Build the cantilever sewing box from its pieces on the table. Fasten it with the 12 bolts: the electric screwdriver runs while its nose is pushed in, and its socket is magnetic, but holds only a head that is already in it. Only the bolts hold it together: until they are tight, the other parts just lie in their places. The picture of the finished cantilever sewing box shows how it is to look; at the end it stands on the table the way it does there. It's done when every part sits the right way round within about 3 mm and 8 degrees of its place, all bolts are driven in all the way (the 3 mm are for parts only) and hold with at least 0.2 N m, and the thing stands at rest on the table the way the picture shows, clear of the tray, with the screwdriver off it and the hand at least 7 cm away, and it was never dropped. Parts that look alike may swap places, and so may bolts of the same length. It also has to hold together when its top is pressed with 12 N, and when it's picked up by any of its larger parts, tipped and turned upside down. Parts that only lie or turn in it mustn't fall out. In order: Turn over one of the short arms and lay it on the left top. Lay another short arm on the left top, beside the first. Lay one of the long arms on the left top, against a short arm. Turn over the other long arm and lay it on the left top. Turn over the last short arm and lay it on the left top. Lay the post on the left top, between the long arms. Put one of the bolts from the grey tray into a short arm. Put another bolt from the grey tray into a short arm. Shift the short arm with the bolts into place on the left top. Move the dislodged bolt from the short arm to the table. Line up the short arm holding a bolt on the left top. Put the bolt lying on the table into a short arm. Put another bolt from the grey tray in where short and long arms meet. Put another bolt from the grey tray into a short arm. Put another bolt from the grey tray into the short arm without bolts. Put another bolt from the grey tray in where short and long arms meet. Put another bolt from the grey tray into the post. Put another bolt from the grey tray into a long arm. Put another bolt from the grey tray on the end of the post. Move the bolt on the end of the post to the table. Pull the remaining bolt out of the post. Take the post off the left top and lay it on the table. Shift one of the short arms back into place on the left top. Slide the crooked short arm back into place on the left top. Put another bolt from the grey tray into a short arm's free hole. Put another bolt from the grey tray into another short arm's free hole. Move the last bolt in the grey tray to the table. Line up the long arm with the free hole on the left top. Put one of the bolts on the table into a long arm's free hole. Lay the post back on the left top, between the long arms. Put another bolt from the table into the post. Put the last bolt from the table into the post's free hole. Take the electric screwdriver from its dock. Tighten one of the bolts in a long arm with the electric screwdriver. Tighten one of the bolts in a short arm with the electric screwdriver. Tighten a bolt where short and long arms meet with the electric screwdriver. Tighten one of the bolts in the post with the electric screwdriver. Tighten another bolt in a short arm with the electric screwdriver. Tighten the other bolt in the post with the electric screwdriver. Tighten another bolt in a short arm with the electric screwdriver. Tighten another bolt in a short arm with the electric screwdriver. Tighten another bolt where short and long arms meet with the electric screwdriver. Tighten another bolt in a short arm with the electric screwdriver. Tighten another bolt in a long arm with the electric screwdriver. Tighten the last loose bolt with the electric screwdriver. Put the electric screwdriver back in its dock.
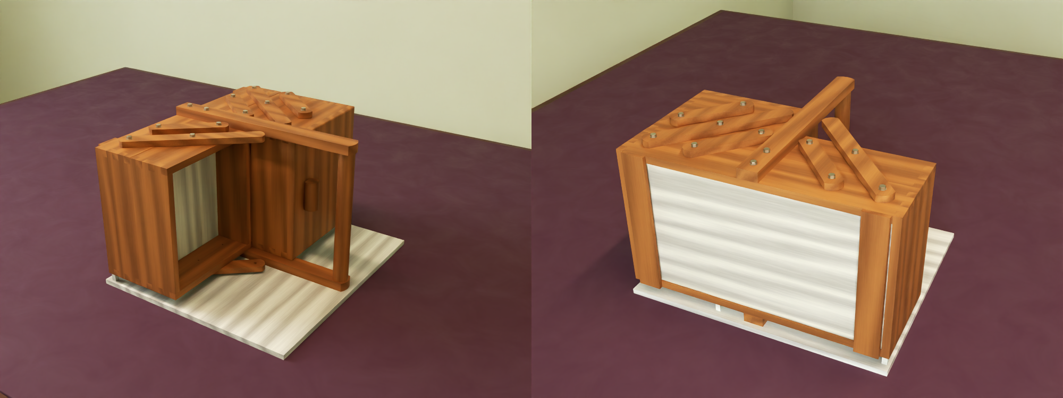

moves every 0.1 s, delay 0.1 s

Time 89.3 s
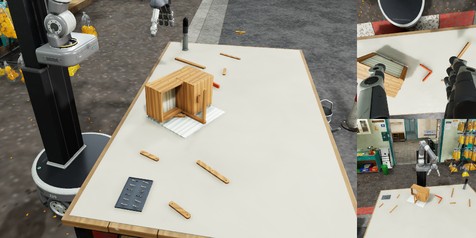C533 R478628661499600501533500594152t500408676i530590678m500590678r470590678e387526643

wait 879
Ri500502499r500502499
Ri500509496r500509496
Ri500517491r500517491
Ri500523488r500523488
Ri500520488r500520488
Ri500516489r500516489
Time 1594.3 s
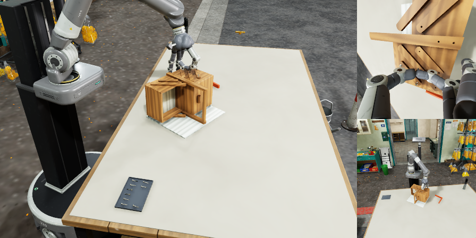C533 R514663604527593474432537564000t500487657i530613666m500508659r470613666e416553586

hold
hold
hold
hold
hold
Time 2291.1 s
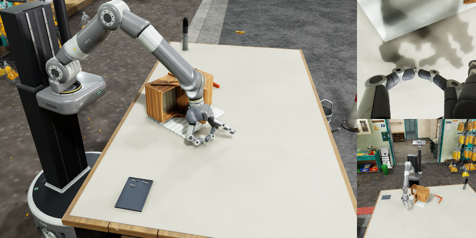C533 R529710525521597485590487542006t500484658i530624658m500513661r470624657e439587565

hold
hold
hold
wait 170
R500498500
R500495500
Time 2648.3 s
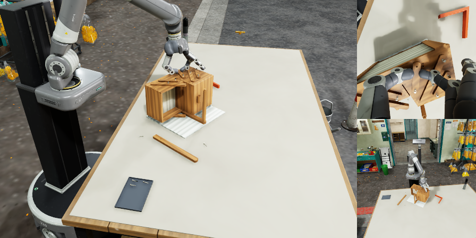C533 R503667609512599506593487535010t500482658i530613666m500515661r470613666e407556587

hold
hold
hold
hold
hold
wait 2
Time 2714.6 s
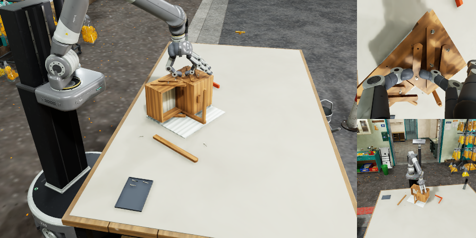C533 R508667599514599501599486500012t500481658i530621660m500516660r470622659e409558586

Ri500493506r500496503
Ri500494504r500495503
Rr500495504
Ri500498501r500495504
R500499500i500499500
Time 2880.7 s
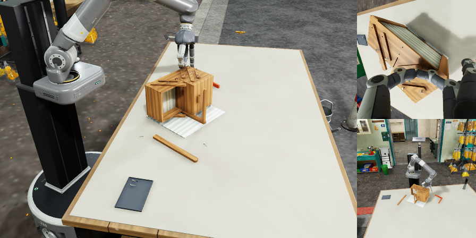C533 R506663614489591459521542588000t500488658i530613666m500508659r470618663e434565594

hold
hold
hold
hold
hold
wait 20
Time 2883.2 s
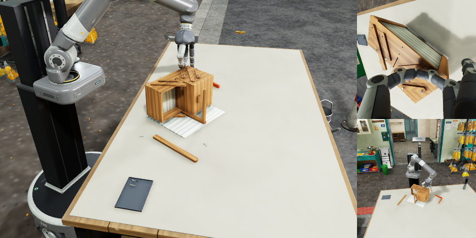C533 R506663614489591459521542588000t500488658i530613666m500508659r470618663e434565594

hold
hold
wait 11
R500501500
R500502500
hold
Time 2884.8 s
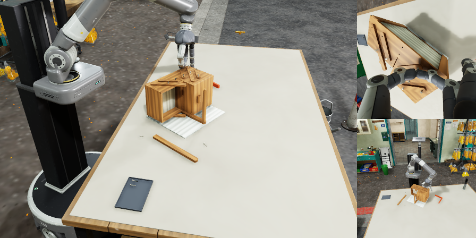C533 R506663614489591459521542588000t500488658i530613666m500508659r470618663e434565594

hold
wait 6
Rm500498499
hold
hold
hold
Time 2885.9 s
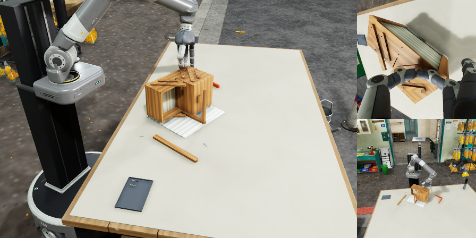C533 R506664614489591459521542588000t500488658i530613666m500508659r470618663e434565594

hold
hold
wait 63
Rt500501500m500499500
Rt500499500m500501500
Rt500498500m500502500
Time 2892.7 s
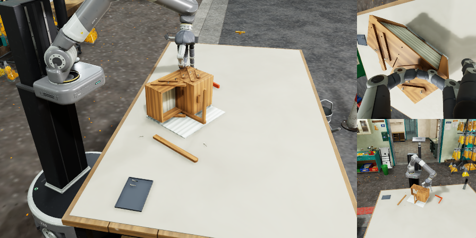C533 R506664614489591459521542588000t500488658i530613666m500508659r470618663e434565594

hold
Ri500504497m500503500r500503498
Ri500508494r500505496
Ri500509493r500506495
Ri500507494
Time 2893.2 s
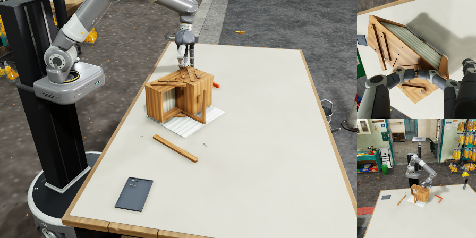C533 R506664614489591459521542588002t500486658i530616664m500511660r470619662e434565594

Ri500505496r500503497
Rr500502498
Re496499505
Rr500504497
hold
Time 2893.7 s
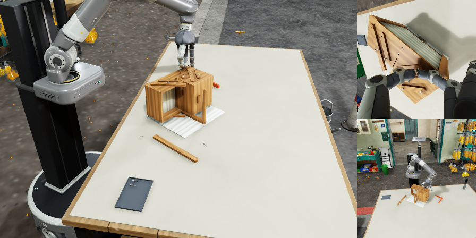C533 R506664614489591459521542588003t500486658i530625657m500512660r470622660e434565595

R500500499r500502498
hold
hold
hold
hold
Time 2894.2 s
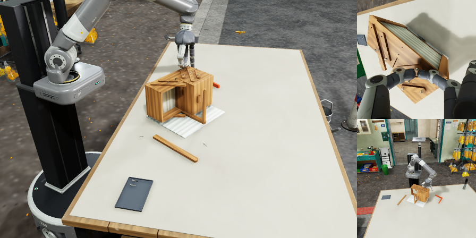C533 R506664614489591459521542588003t500486658i530625657m500512660r470625657e433565596

hold
hold
hold
hold
hold
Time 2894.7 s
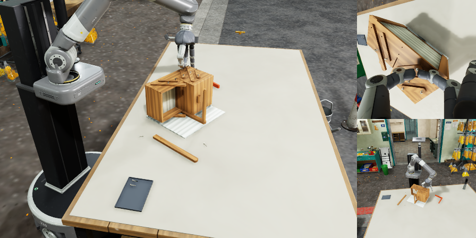C533 R506664614489591459521542588003t500486658i530625657m500512660r470625657e433565596

hold
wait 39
Rt500498500m500502500
R500499500
R500497501
R500495501
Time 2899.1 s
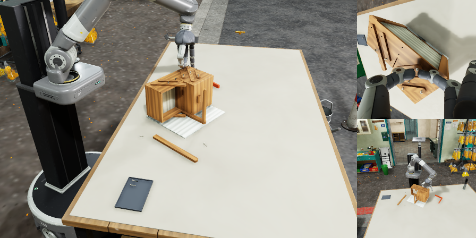C533 R506664614489591459521542588005t500485658i530625657m500513660r470625657e433565596

R500494501
R500492501
R500491500
R500494500
hold
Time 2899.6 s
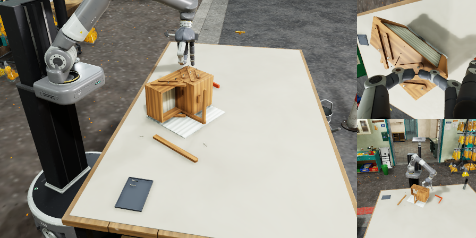C533 R506660615489591459521542588007t500484658i530625657m500514660r470625657e432564596

hold
hold
Re497499504
hold
hold
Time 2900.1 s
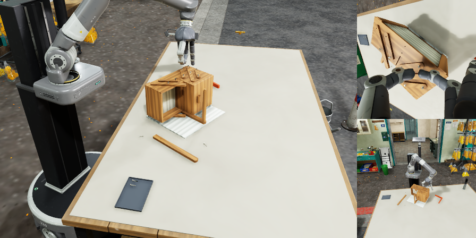C533 R506660614489591459521542588007t500484658i530625657m500514660r470625657e432564597

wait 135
R500499500
R500496500
R500492499
R499485498
R499478496
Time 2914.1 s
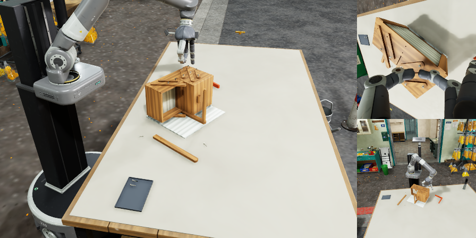C533 R506658614489591459521542588007t500484658i530625657m500514660r470625657e431563597

R497476490501500499500
R495478481502500498500
R491484471503500498500
R488491463503500498500
R485497457504501498500
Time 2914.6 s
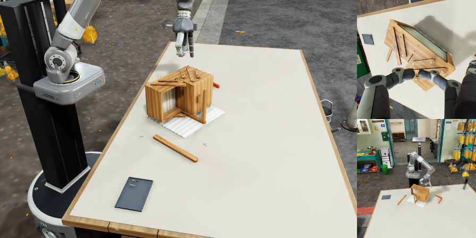C533 R504646606492592462521539590007t500484658i530625657m500514660r470625657e422557593

R484501453505501497500
R484502451505500497500
R484502452504500497500
R485503453504500497500
R486504453504500497500
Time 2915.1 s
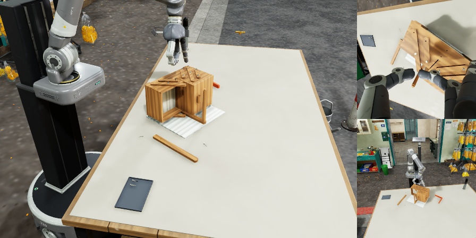C533 R495647581497595470524530592007t500484658i530625657m500514660r470624657e405548584

R485503452504500497500
R484503452505500497500
R484503453505500497500
R484505453504500497500
R484505453504500497500
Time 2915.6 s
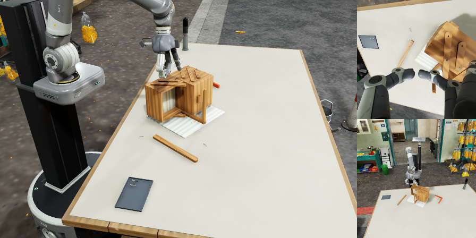C533 R486649554503598479525520595007t500484658i530625657m500514660r470624657e393545580

R483504452504500497500
R484505452504500497500
R485509454504500497500
R487516457504500497500
R487522460503500497500
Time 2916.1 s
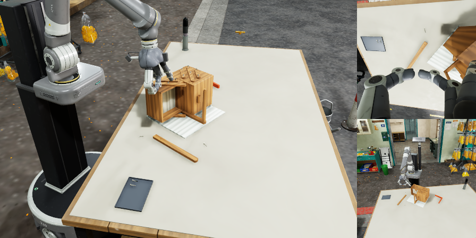C533 R477652528508599487526511596007t500484658i530625657m500514660r470624657e390544575

R487526461503500497500
R487528462503500497500
R488530462503500497500
R490532464503500497500
R489532464503500497500
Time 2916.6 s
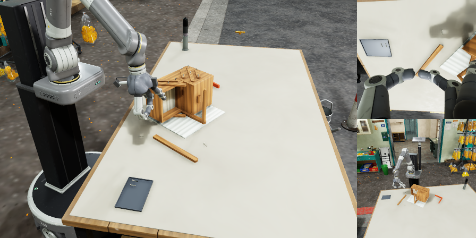C533 R470667506514599494526502597007t500484658i530625657m500514660r470624657e395548563

R487531464503499497500
R487531463502499497500
R488532463502500498500
R489532463503500497500
R490531463503500497500
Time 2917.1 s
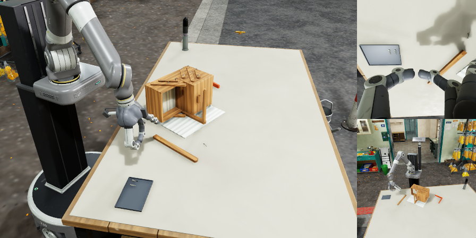C533 R463685486518598500525495597007t500484658i530625657m500514660r470624657e399557544

R489530463502499497500
R490530466502499497500
R492527472502500498500
R494523478502500498500
R496517486
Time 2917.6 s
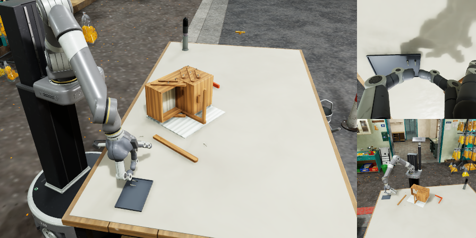C533 R458702467522597506523488597007t500484658i530625657m500514660r470624657e398571523

R497511493
R498505497
hold
hold
hold
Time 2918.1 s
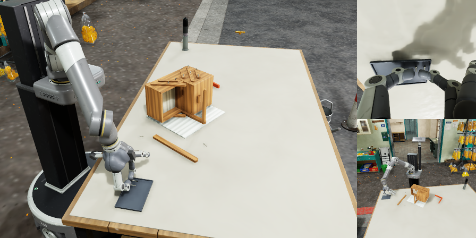C533 R456708463524597507523487596007t500484658i530625657m500514660r470624657e397576518

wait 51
R500501500
R501503500500501500500
R501505500500502500500
R501505500
R500505500
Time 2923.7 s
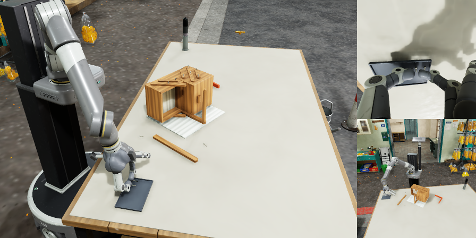C533 R457709463524597507525487596007t500484658i530625657m500514660r470624657e398576518

R500504499
R500503499
R500502500
R500503501
R500503500
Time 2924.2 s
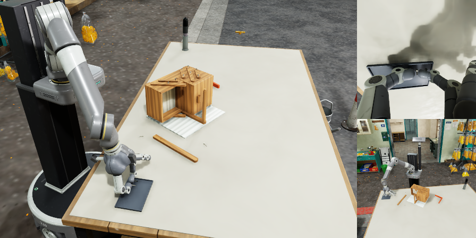C533 R457711463524597507525487596007t500484658i530625657m500514660r470624657e398578517

R500502500
R500503500t500500501
hold
R500504501
R500505501t500499502
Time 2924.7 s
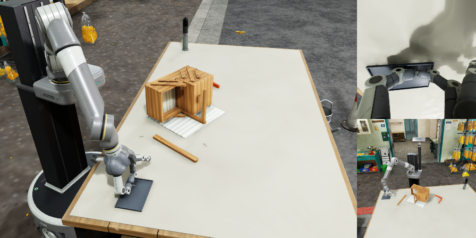C533 R457712462524597506525488596006t500485657i530625657m500514660r470624657e398578517

R500500500500500500500
Rt500498503
hold
Rt500498502
Rt500498502
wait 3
Rt500497502
hold
hold
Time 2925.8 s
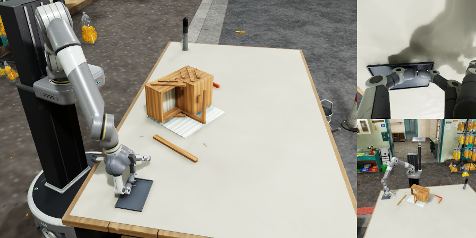C533 R457711462524597506525488596006t500485658i530625657m500514660r470624657e398578517

hold
hold
hold
hold
hold
Rt500497502
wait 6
Rt500496502
hold
hold
hold
Rt500497502
R499501498
Rt500504501m500496501
Rt500505500
R500502499m500495500
Rt500505500m500495500
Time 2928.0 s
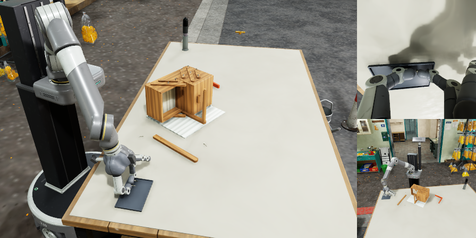C533 R457711462524597506525488596002t500486658i530625657m500511660r470624657e398578517

Rt500499500m500499499
Rt500501499i500498501m500496498r500497502
R500501501t500501498i500495504m500495497r500493506
R500499501i500493506r500493506
R500497500i500492506r500492506
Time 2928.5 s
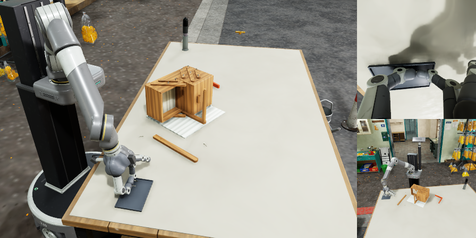C533 R457712462524597506525488596000t500487658i530622659m500510660r470622659e398578517

R501494500i500492506r500492506
R500491500i500493505r500492506
R500489500i500492505r500492505
R500488500
R500490500i500495503r500497502
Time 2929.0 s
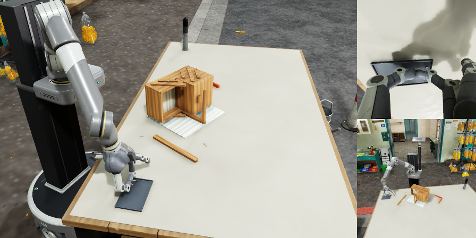C533 R457708462524597506525488596000t500487658i530611667m500508659r470610668e397576518

R500493500i500497502r500498501
hold
hold
R500500500
hold
Re481504490
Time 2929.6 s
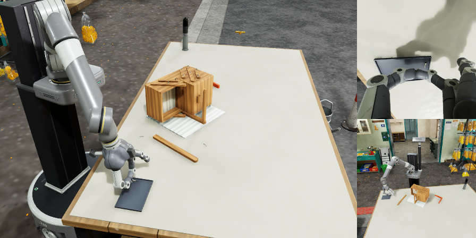C533 R457705462524597506525488596000t500487658i530606671m500508659r470605671e397575520

hold
hold
hold
hold
hold
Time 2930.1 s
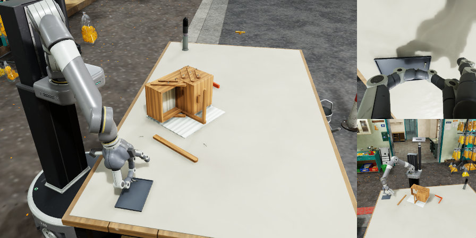C533 R457705462524597506525488596000t500487658i530605671m500508659r470605671e392576517

hold
hold
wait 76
R500499500t500502499i500501499r500502499
R500498500i500502498m500498499r500503499
R500496502i500503498r500504498
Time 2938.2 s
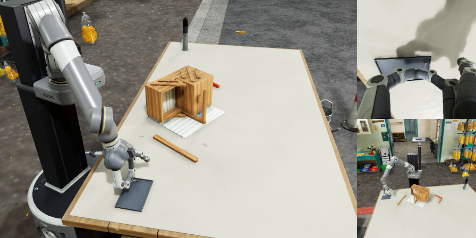C533 R457705462524597506525488596000t500487658i530605671m500508659r470605671e392576517

R501491507i500504498r500503498
R503485514499499501500i500504498r500502498
R504479522498498502500r500502498
R506474530497498503500i500502499r500502498
R507471536497498503500r500502499
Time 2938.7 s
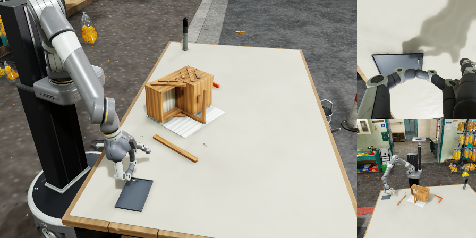C533 R458698468522597505523490597000t500487658i530610668m500508660r470610668e392569523

R507470539497497503500i500501499
R506470539497497503500
R505471538497497503500i500501499r500501500
R506471538497497504500
R507470538497497504500
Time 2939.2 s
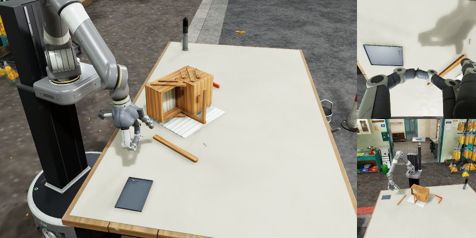C533 R461682488517598499519498598000t500487658i530612667m500508660r470612667e392555544

R508469538496497503500r500501499
R507469539496497503500r500502498
R508470540497497503500
R508471540497497503500r500499500
R508473541497497503500t500501499
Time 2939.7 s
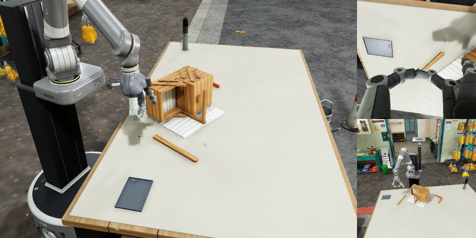C533 R465665510512599491513507599000t500487658i530612666m500508660r470614665e388546565

R509476543497497503500
R509480545496497503500
R508484546495497503500
R508487547495496503500
R509491547496496503500
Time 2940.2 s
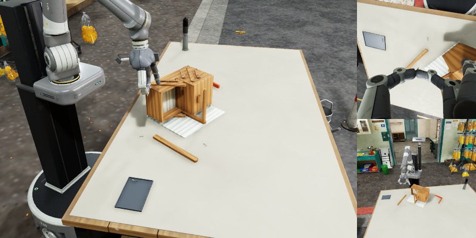C533 R470652534508598483507516598000t500487658i530612666m500508659r470612666e382543581

R510494546496496503500
R509496547495496503500
R509497548495496503500
R509498549495496502500
R510499548495496502500
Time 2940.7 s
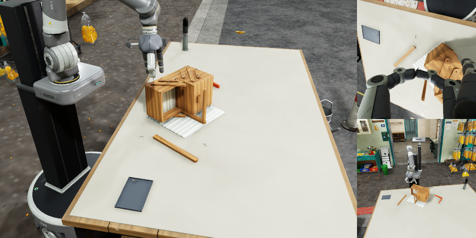C533 R475648561504597474498526597000t500487658i530612666m500508659r470612666e381542586

R509500546495496502500
R508505541496496502500
R507512533497497502500
R505518523498498501500
R502522513
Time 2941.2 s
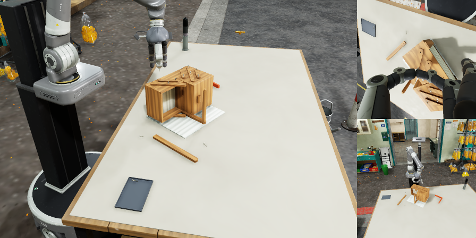C533 R480651584503594466491534593000t500487658i530612666m500508659r470612666e391544584

R500520506500499500500
R499514501
R500508500
R500504500
hold
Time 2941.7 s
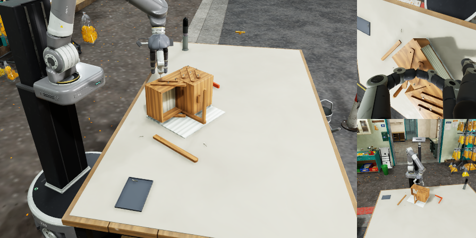C533 R480660588503593465489536593000t500487658i530612666m500508659r470612666e398546582

hold
hold
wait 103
R499501500
R499504500
R500505500
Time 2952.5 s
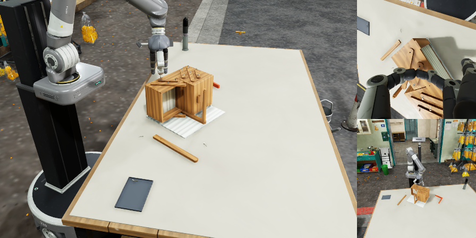C533 R480660588503594465489535593000t500487658i530612666m500508659r470612666e398546582

R500503499
hold
hold
hold
hold
